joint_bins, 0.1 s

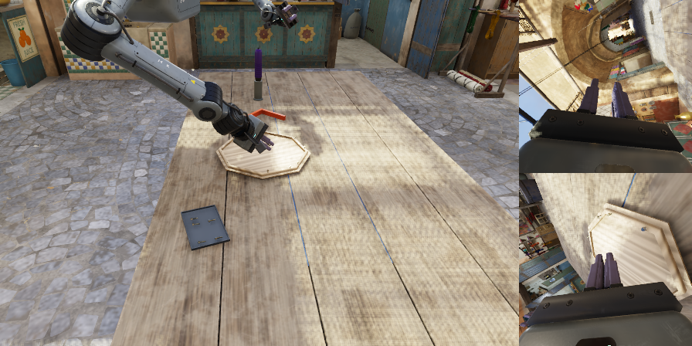R joints 8 76 -50 104 -16 13 -38, 414 -317 97, 44 63 -64, -46 -46 -76, 6. L joints 81 76 -120 117 33 43 130, 426 166 411, 20 -96 21, 61 -5 -79, 27. Torso joints 479. Base. Camera 537 -1257 595, -13 83 -54, 99 16 1

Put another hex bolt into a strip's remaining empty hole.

134 120 129 129 114 123 141 0 128 128 128 128 128 128 128 72 128 128 128 128
